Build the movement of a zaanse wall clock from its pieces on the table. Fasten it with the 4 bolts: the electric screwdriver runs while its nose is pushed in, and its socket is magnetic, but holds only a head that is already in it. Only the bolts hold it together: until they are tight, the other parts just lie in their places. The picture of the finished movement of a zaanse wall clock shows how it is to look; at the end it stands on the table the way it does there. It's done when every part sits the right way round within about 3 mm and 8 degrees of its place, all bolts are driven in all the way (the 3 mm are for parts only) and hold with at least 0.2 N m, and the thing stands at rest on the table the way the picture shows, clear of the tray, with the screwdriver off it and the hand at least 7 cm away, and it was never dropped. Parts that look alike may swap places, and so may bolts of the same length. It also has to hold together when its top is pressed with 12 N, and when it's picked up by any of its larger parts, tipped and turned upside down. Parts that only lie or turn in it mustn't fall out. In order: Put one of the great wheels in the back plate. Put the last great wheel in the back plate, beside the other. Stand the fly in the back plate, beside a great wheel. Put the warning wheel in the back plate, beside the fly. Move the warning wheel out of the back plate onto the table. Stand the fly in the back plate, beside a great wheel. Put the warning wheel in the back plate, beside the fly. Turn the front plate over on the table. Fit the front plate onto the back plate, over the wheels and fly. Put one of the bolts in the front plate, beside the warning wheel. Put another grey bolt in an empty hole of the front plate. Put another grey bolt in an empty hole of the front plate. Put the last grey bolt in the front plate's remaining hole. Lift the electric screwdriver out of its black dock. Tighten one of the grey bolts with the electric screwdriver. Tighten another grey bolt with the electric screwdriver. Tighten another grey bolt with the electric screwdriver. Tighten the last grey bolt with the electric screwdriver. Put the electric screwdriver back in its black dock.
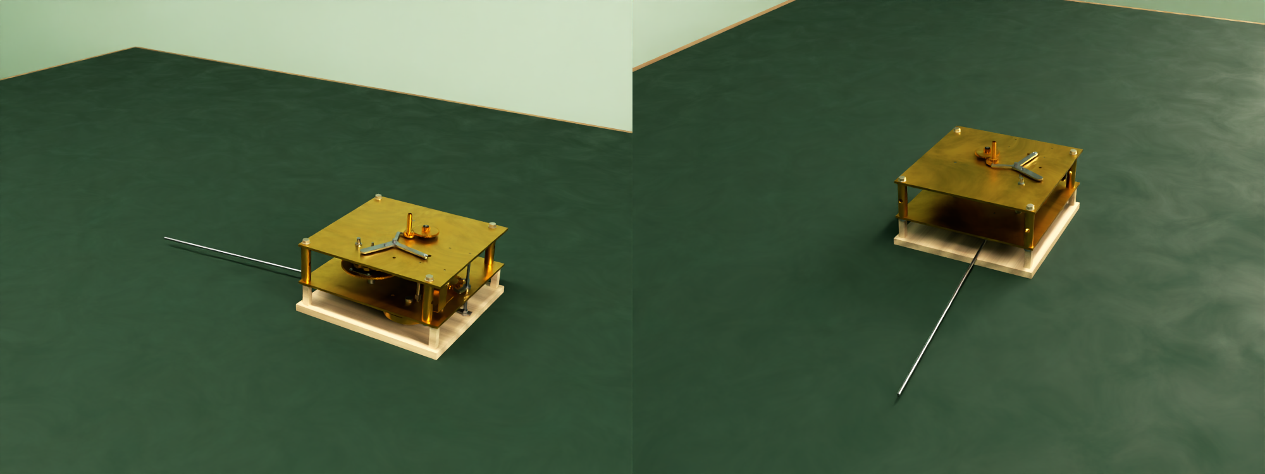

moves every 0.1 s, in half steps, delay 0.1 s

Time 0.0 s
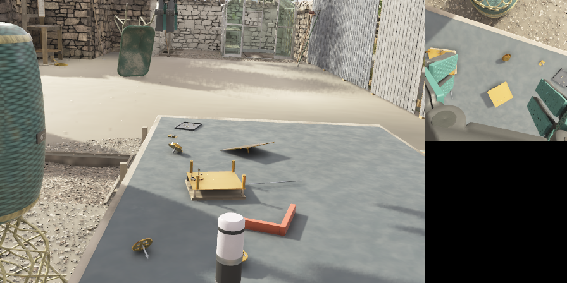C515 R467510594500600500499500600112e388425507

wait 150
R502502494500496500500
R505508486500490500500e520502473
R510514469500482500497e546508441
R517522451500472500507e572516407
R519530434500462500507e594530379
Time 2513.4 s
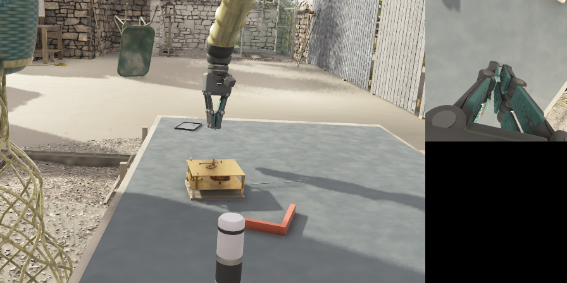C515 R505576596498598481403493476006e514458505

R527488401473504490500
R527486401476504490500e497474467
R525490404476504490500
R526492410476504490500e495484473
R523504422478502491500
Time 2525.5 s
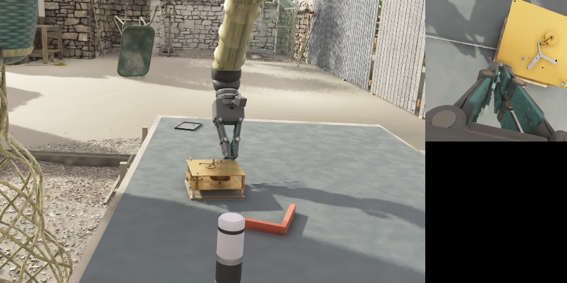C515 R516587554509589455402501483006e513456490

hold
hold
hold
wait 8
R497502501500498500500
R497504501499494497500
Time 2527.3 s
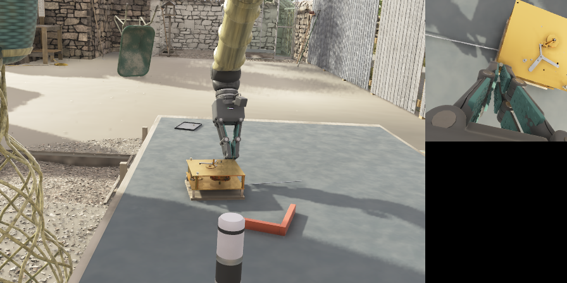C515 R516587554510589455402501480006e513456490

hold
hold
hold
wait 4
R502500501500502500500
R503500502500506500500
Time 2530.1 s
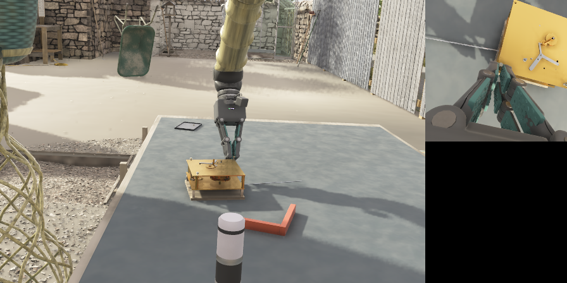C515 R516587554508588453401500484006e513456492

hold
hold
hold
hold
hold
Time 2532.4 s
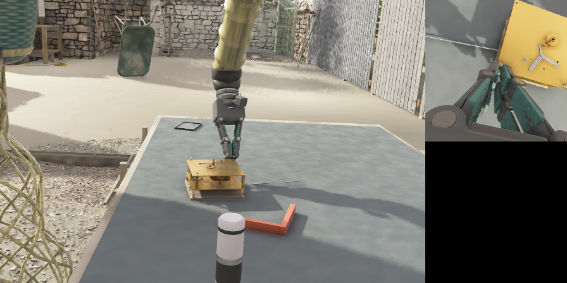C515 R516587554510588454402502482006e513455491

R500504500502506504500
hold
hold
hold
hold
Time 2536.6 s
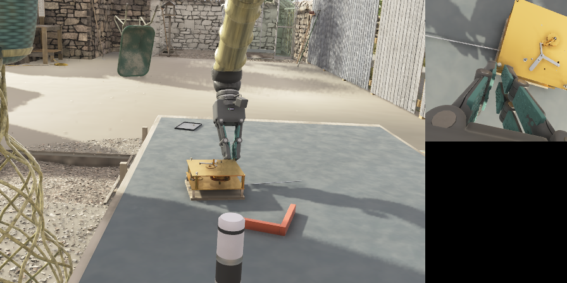C515 R516588554509589455402501482012e513456491

hold
hold
hold
hold
hold
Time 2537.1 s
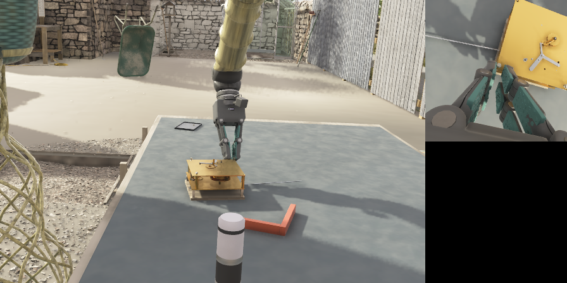C515 R516588554509589455402501482012e513456491

hold
hold
hold
hold
hold
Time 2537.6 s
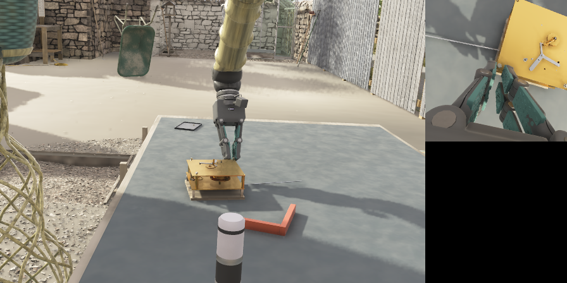C515 R516588554509589455402501482012e513456491

hold
hold
hold
R499498502
R499494502e498502492
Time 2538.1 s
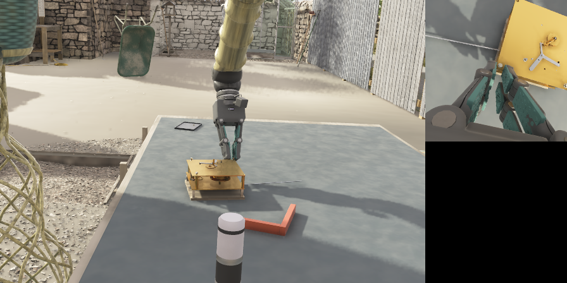C515 R516588554509589455402501482012e513456491

R499488502
R500482500
R500476500
R500472500
R498476499
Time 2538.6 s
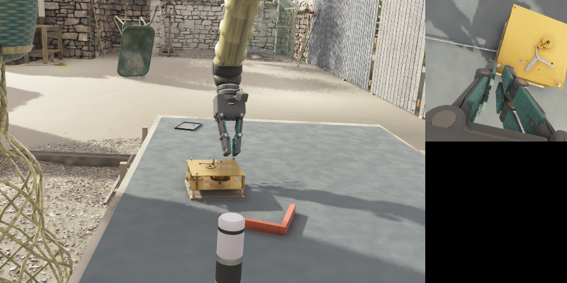C515 R516582554509589455402501482012e512453489

R498484499
R500490500
hold
R500500500
hold
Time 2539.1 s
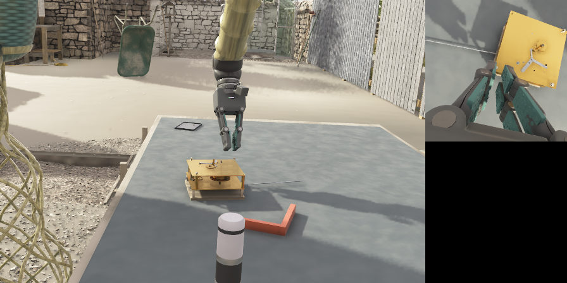C515 R516580554509589455402501482012e512451488

hold
hold
hold
hold
hold
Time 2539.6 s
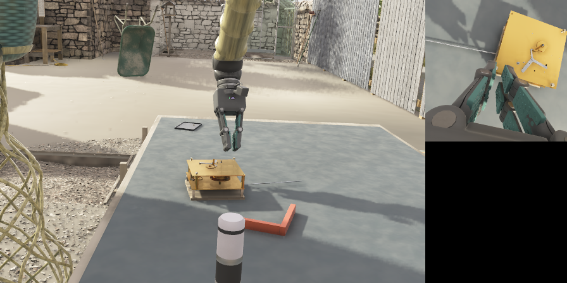C515 R516580554509589455402501482012e512451488

hold
hold
hold
hold
hold
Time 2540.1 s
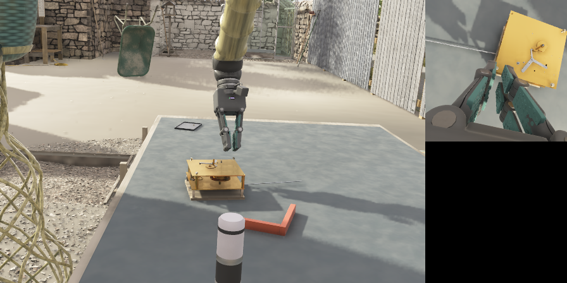C515 R516580554509589455402501482012e512451488

hold
hold
hold
hold
hold
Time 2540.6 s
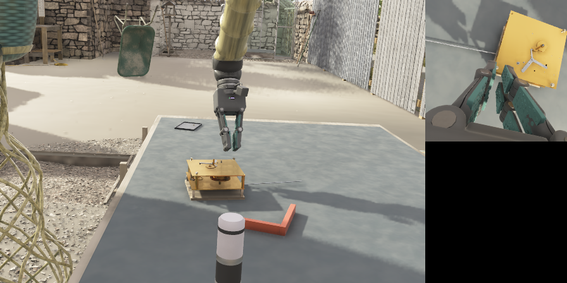C515 R516580554509589455402501482012e512451488

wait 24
R500494500
R500484500
R499474502
R497468501
R497470501
R499474502e499490487
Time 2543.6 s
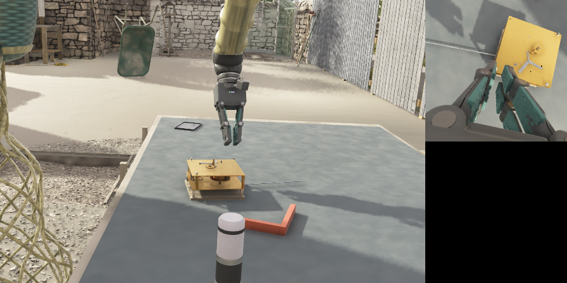C515 R516575554509589455402501482012e512448487

R500484500
R500494500
hold
hold
hold
hold
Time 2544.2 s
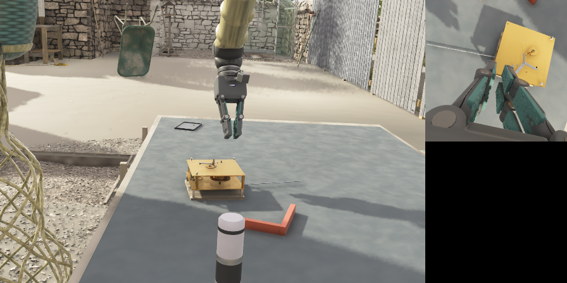C515 R516571554509589455402501482012e512446485

hold
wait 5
R498500503 B500500505
R498500518500498500500 B500500518
R498498548500492500500 B500500535
R494498575500488500500e509504563 B500500549
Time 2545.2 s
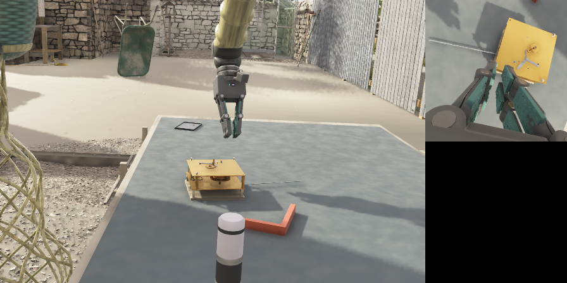C515 R516572559510589455402501479012e514446491

R488498580498488499500 B500500558
R485500559498490499500 B500500559
R491498526 B500500553
R501498490503502500500e502504486 B500500540
R514498458503506500500 B500500523
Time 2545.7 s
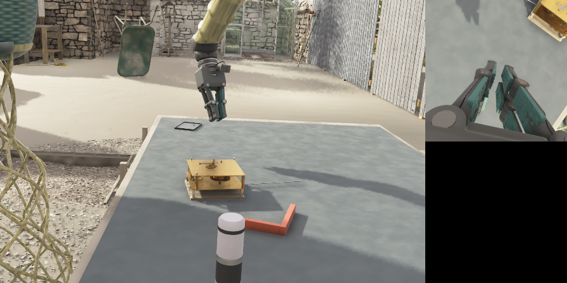C515 R505572610523588459413500451012e520447542

R525500433500510500500e510498432
R526500427500512500500
R517500444500510500500
R510496472500506500500
R503500489
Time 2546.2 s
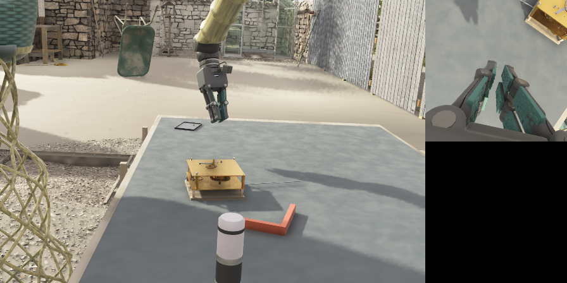C515 R508572602521589459411501455012e522446535

hold
hold
hold
hold
hold
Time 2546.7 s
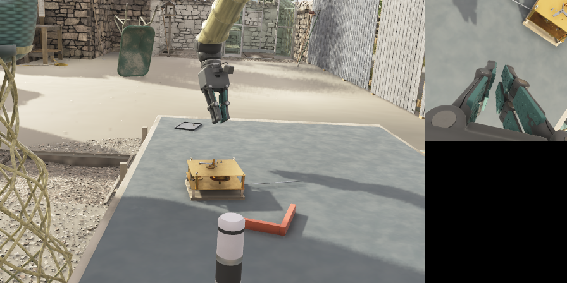C515 R508572600521589459410501456012e522446533

hold
hold
hold
hold
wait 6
R498500504
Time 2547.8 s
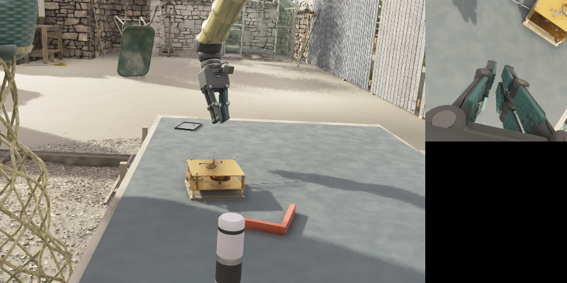C515 R508572600521589459410501456012e522446533

R495502515503502500500
R492506532504504499500
R489510553509506498500
R484514572511508498500e494520541
R481516586514510498500
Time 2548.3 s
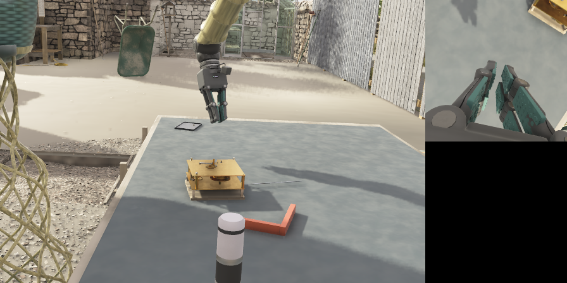C515 R507573609520590463409504460012e522447538

R479516593517512498500e491524555
R479514598517512498500
R476520598517512498500e486528559
R476518598518514499500
R476520598517514501500e482532554
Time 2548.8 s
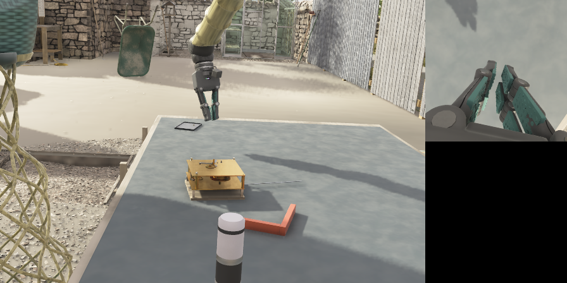C515 R501579635518595474405511472012e519454554

R479518598517512498500
R479522598518512499500e475532556
R477522600518512499500
R480520600518512499500e474532554
R479522598517512501500
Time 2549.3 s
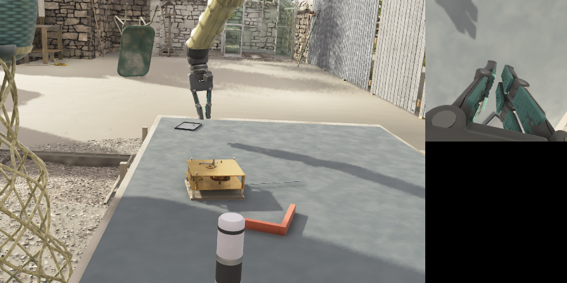C515 R495584663516598487402514486012e513461571

R482518598517514501500e471534551
R482520598517514501500
R480520597518512502500e464536549
R479518598518512502500
R480520594517512501500e460534551
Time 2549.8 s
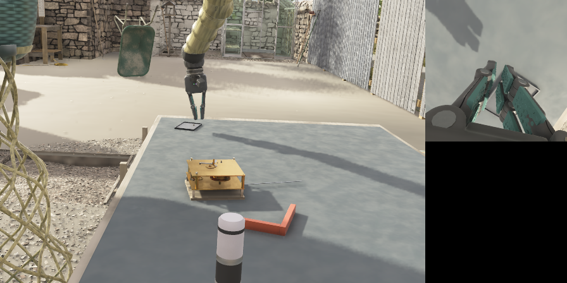C515 R489589690513599499401513500012e503471587

R481518583514512501500
R484514566513510502500
R491508546511506500500e481518520
R495504527
hold
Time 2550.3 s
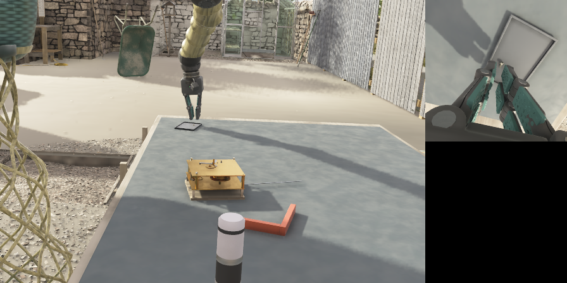C515 R485593709511599509401511510012e494479598

hold
hold
hold
R500500500
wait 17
R500502500
R497506500500502500503
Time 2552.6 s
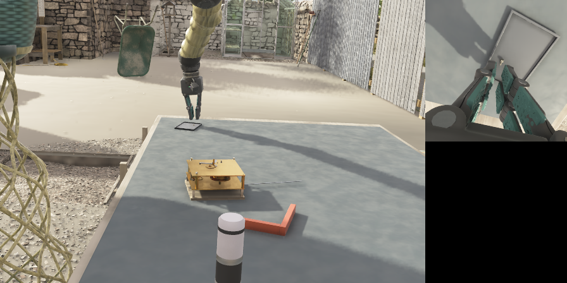C515 R485593709512599509401511510012e493479599

R497512500
R500514500500500500495
R500516500
R497514500
R497510500
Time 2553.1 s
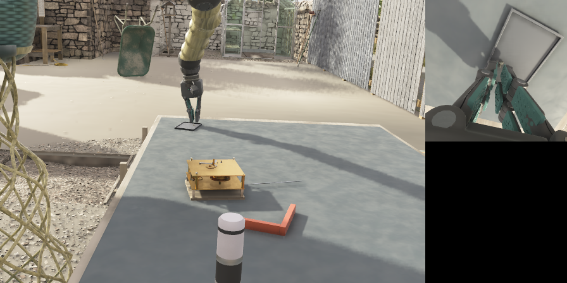C515 R485597709512599509401511511010e492481600

R500506500
hold
hold
hold
hold
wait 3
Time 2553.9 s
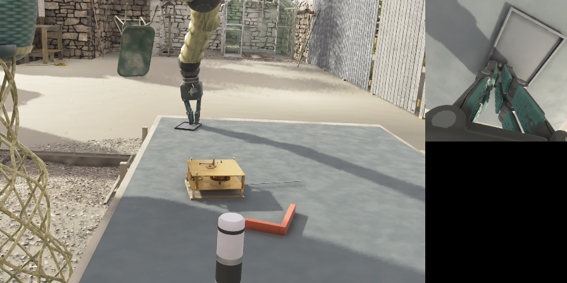C515 R485598709512599509401511511010e491482600

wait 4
R499500501
hold
R499502501
hold
R500502500
R500502500e500508494
R500502500
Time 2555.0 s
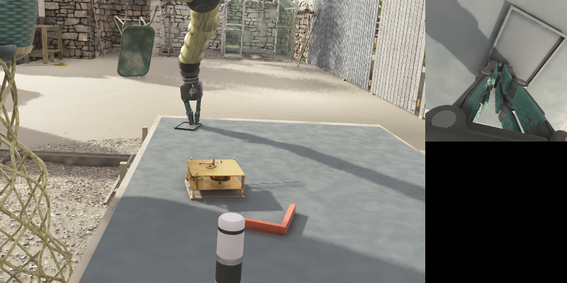C515 R485599709512599509401511511010e491482600

R500504500
hold
R499504499
hold
R500500500
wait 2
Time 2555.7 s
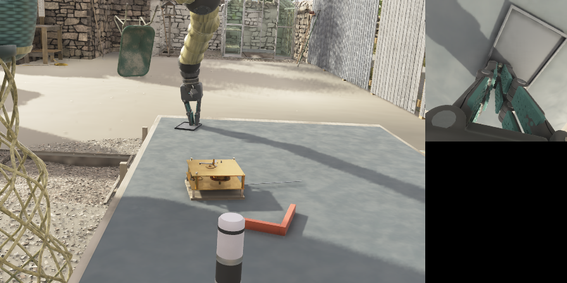C515 R485599709512599509401511511010e491483600

hold
hold
hold
hold
hold
hold
hold
hold
hold
hold
R499500499500500500490
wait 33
R500498500
R500494500
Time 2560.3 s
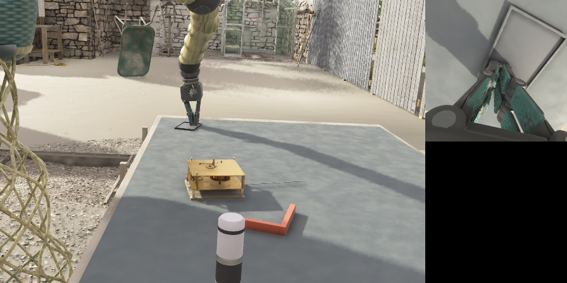C515 R485599709512599509401511511006e491483600

R500488492500496500500
R501484475500490500500
R503484456499484501500
R506486435497478503500e545478445
R505490420497472503500
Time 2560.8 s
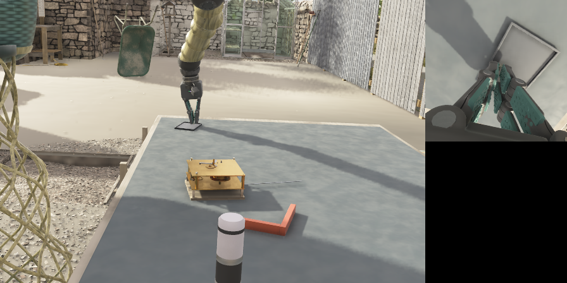C515 R485596704511599510401511504006e496479595

R507494407497466503500e550478424
R508496403496464501500
R507500398496464501500e546480420
R507500398497464503500
R506500400497464503500
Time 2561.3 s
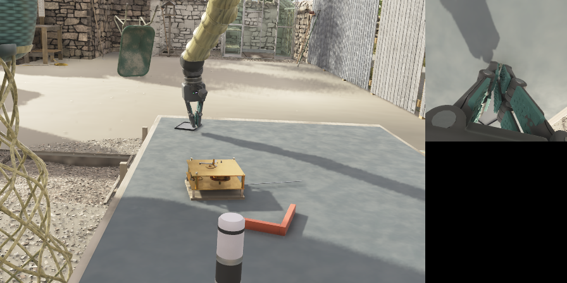C515 R487595676507599510405510470006e511472570

R506498400497464503500e532480419
R504500398497464503500
R507498398497464503500e526480416
R507498398499464501500
R507500398499464501500e519480414
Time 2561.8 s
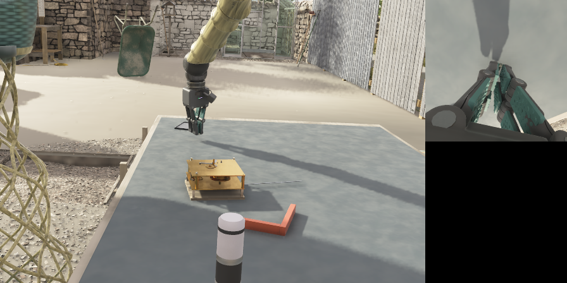C515 R489595651502599510419508442006e518467552

R504498401499464501500
R504498401500466503500
R506498403500466503500e509482413
R507498401501464501500
R507498398500464500500
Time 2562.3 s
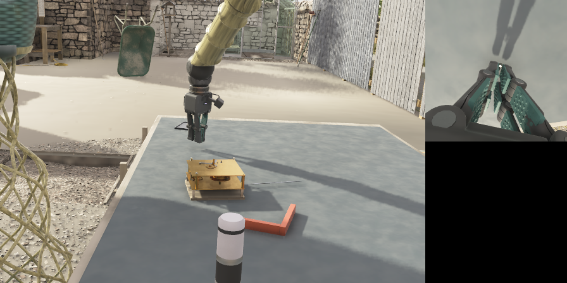C515 R490594623497599511443507418006e522461528

R507496401501464501500e499480414
R507496401501464501500
R506498400501466501500
R507498401501466501500e487482412
R505502408501466501500
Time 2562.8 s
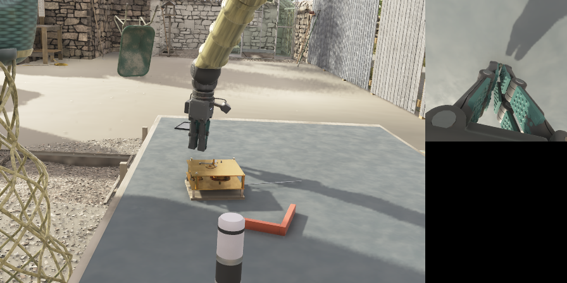C515 R492594595493599511474509404006e521455503

R503508418501470501500
R504512436500478500500
R505516458500484500500e490504466
R502518476500490500500
R499516490
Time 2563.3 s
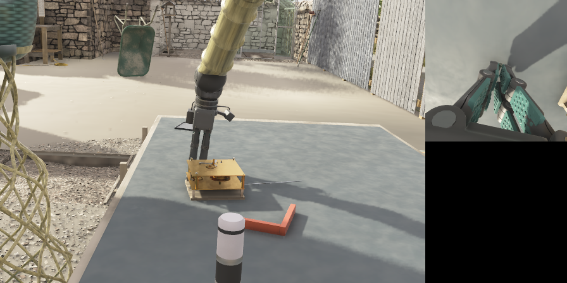C515 R494596575489599510499510401006e518453486

R499510499
hold
hold
hold
R499500501
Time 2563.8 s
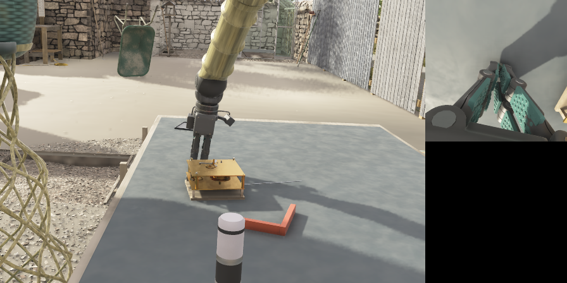C515 R494598573489599510500510401006e518454486

hold
hold
hold
R500494500
hold
hold
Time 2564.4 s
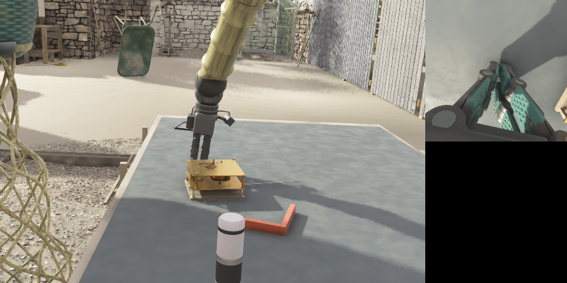C515 R494598573489599510500510401006e518454486

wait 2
R499500501
hold
R499502501
hold
R497502500
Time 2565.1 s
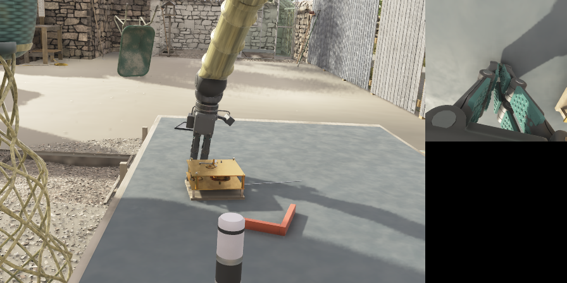C515 R494598574489599510500510401006e518454487

R499502499
R500502500
hold
R499502501
hold
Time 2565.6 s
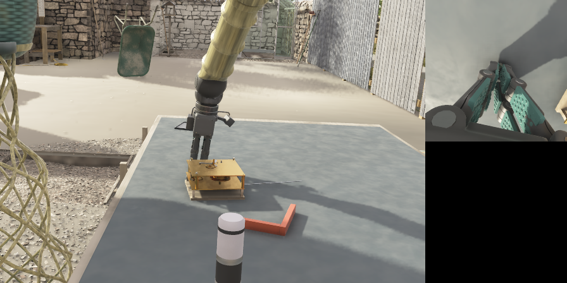C515 R494599573489599510500510401006e518455487

R499502501
R499502501
R500502500
R500502500
hold
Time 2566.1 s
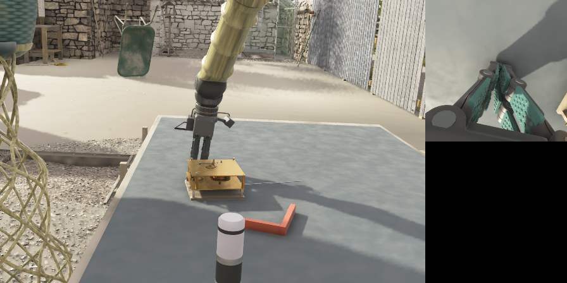C515 R494600573489599510500510401006e518455487

R499502501
hold
hold
R500496500
hold
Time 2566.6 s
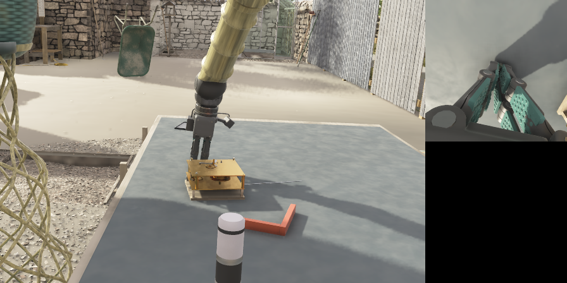C515 R494600574489599510500510401006e518455488

hold
R499500501
hold
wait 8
R499498499
hold
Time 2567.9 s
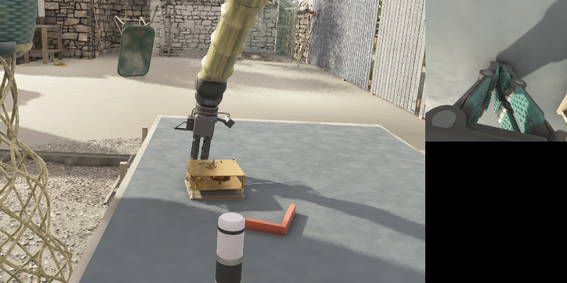C515 R494600574489599510500510401006e518455488

R499500501
hold
hold
hold
hold
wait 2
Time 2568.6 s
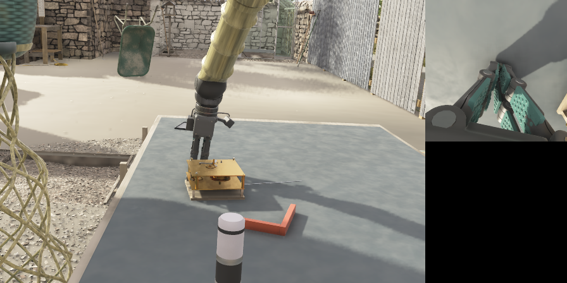C515 R494600574489599510500510401006e518455488

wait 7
R499502499
hold
R499502501
R499498501
hold
R500498500
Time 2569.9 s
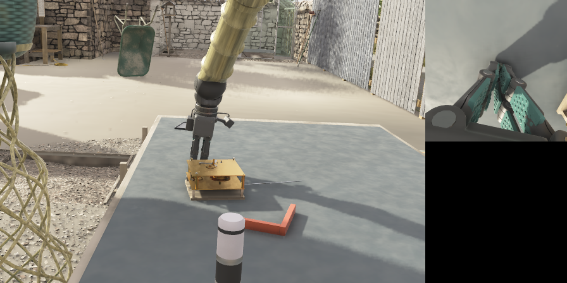C515 R494600573489599510500510401006e518455488

hold
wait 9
R499498501500500500515
R499496501500500500505
hold
hold
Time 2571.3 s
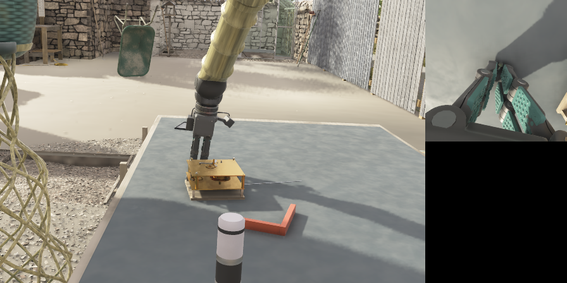C515 R494599574489599510500510401011e518455487

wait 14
R500496500
R500490500
R497486500
R497486500
R499488501
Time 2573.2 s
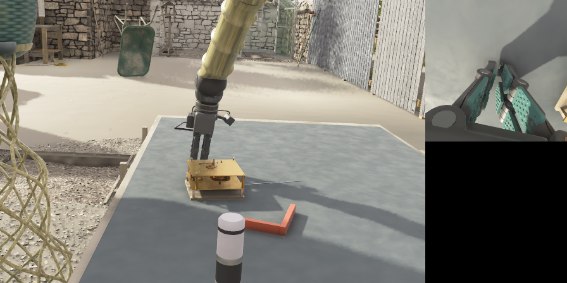C515 R494597573489599510500510401011e518453486

R499492501
R500494500
hold
hold
hold
